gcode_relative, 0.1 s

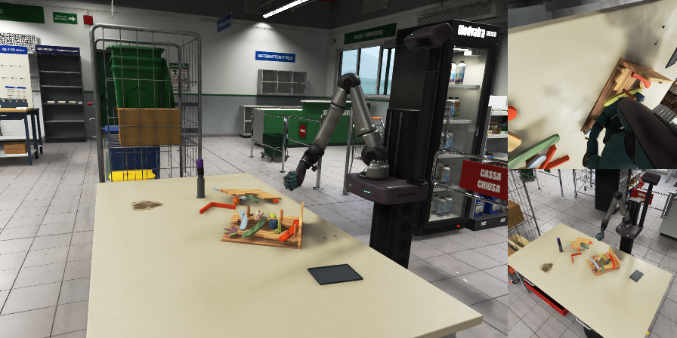R 419 -208 131, 81 -44 -39, 13 78 -61, 0, tips 18 41 105, 20 53 107, 7 45 65, -10 42 57, -22 41 52. Base. Camera 1198 1263 573, -38 -90 -22, -92 38 3

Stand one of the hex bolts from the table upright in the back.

G91 G1 X-1.2 Y-4.8 Z-2.3 A1.1 B0.4 C0.2 S0.0
